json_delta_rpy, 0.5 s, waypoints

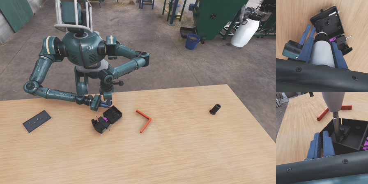R 441 164 67, 24 95 -20, 97 -25 0, 7. L 478 173 178, 0 -1 -100, 100 0 0, 37. Base. Camera 1007 234 863, -64 15 -75, 15 99 6

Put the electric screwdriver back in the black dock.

{"right": {"position": {"x": 0.3, "y": -1.4, "z": -4.8}, "rotation": {"roll": -0.6, "pitch": 0.4, "yaw": 0.0}, "grip": 0.08}, "left": {"position": {"x": 0.6, "y": 0.8, "z": 1.0}, "rotation": {"roll": 0.4, "pitch": -0.2, "yaw": 0.0}, "grip": 0.01}, "base": {"forward": 0.0, "left": 0.2, "turn_left": 0.0}}
